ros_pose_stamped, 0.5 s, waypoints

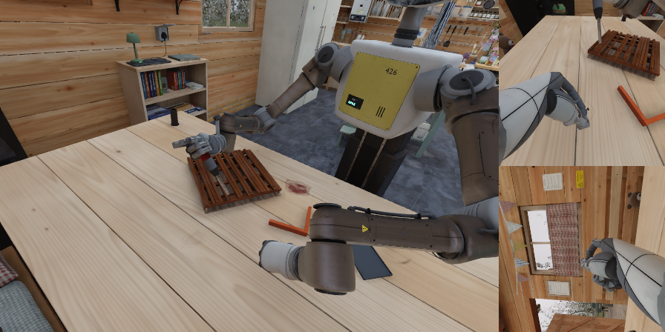R 726 -92 308, 20 77 60, 97 -10 -20, 0, tips 25 84 119, 26 83 97, 6 36 62, -12 32 59. L 634 193 77, -51 -18 -84, -59 79 19, 0, tips 19 -44 122, 20 -56 123, 7 -48 68, -11 -46 61. Base. Camera 942 409 605, -50 -65 -57, -83 56 9
right_pose: {position: {x: 0.7260, y: -0.0918, z: 0.3077}, orientation: {x: -0.385, y: -0.226, z: -0.634, w: 0.631}}
right_gripper: {position: 0.0000}
right_thumb: {thumb_x: 0.0254, thumb_y: 0.0841, thumb_z: 0.1190}
right_index: {index_x: 0.0255, index_y: 0.0827, index_z: 0.0971}
right_middle: {middle_x: 0.0058, middle_y: 0.0359, middle_z: 0.0618}
right_ring: {ring_x: -0.0121, ring_y: 0.0324, ring_z: 0.0588}
left_pose: {position: {x: 0.6339, y: 0.1930, z: 0.0775}, orientation: {x: 0.327, y: -0.901, z: -0.003, w: 0.284}}
left_gripper: {position: 0.0000}
left_thumb: {thumb_x: 0.0186, thumb_y: -0.0444, thumb_z: 0.1223}
left_index: {index_x: 0.0200, index_y: -0.0562, index_z: 0.1230}
left_middle: {middle_x: 0.0070, middle_y: -0.0481, middle_z: 0.0683}
left_ring: {ring_x: -0.0106, ring_y: -0.0459, ring_z: 0.0612}
base: {forward: 0.0000, left: 0.0000, turn_left: 0.000}

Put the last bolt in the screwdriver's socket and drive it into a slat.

right_pose: {position: {x: 0.7768, y: -0.0139, z: 0.3046}, orientation: {x: -0.327, y: -0.112, z: -0.582, w: 0.737}}
right_gripper: {position: 0.0005}
right_thumb: {thumb_x: 0.0282, thumb_y: 0.0961, thumb_z: 0.1089}
right_index: {index_x: 0.0252, index_y: 0.0769, index_z: 0.0957}
right_middle: {middle_x: 0.0058, middle_y: 0.0389, middle_z: 0.0602}
right_ring: {ring_x: -0.0123, ring_y: 0.0353, ring_z: 0.0560}
left_pose: {position: {x: 0.6504, y: 0.2159, z: 0.0990}, orientation: {x: 0.566, y: -0.757, z: 0.113, w: 0.306}}
left_gripper: {position: 0.0003}
left_thumb: {thumb_x: 0.0207, thumb_y: -0.0488, thumb_z: 0.1204}
left_index: {index_x: 0.0201, index_y: -0.0513, index_z: 0.1201}
left_middle: {middle_x: 0.0069, middle_y: -0.0482, middle_z: 0.0692}
left_ring: {ring_x: -0.0106, ring_y: -0.0460, ring_z: 0.0612}
base: {forward: -0.0001, left: 0.0000, turn_left: 0.000}
